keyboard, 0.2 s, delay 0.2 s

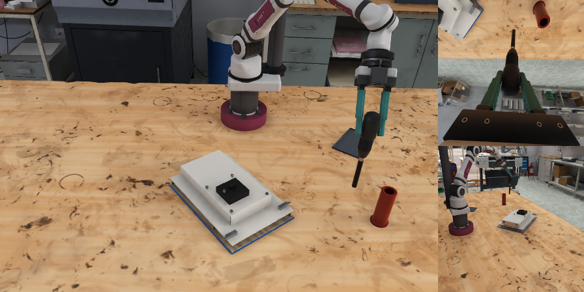R 339 508 748, -9 82 -57, 99 0 -16, 36. Camera 815, 0 60 80, 100 0 0

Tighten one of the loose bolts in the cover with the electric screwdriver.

> a42 f4 s4 e3 x10
